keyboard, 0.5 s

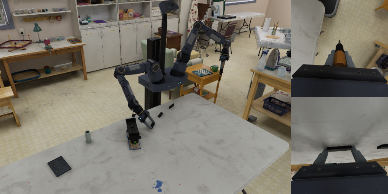R 60 1065 1419, 67 71 -24, 34 0 94, 74. L 756 778 1972, 0 100 1, 63 -1 78, 28. Base. Camera 1081, 1 50 87, 100 -1 0

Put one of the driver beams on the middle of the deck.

R> a1 r15 s1 i1 e1 x14 L> x28
